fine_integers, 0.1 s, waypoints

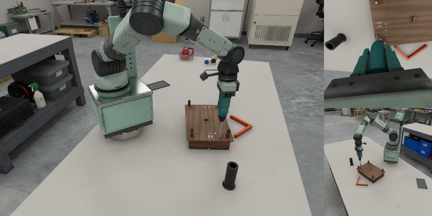R 351 324 228, 1 1 -100, -88 47 -1, 37. Camera 920 -245 697, -76 39 -52, 46 89 -2
35107,32372,22792,-16176,26797,17,3651

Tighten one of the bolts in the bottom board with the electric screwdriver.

35103,32399,22034,-16177,26798,28,0
